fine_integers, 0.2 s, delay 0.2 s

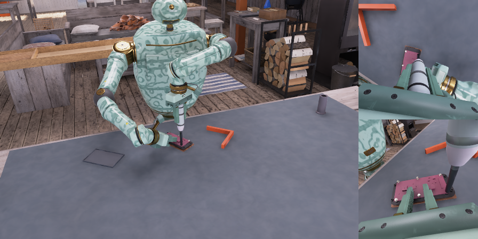R 512 -84 793, -54 69 -49, 78 63 1, 23. L 563 -50 914, 0 0 -100, 62 -79 0, 31. Base. Camera 1671 -249 1503, -87 15 -47, 20 98 -5
51244,-8410,79281,-9147,-19219,-5525,2316,56338,-5037,91420,29671,10244,-41,3144,0,0,0

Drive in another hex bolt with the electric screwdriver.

51253,-8517,78464,-9264,-19336,-5396,2311,56405,-5043,90813,29712,10236,-136,2138,-2,0,0
